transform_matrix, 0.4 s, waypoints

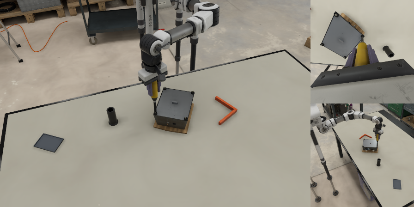R 777 -327 234, 1 1 -100, 34 -94 0, 30. Base. Camera 1526 -526 954, -67 18 -72, 30 95 -4
matrix: 0.939 0.343 0.007 0.777 0.343 -0.939 0.007 -0.327 0.009 -0.005 -1.000 0.234; gripper: 0.030
base: 0.000 0.000 0.000

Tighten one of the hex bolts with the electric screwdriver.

matrix: 0.939 0.343 0.007 0.773 0.343 -0.939 0.007 -0.327 0.009 -0.004 -1.000 0.232; gripper: 0.020
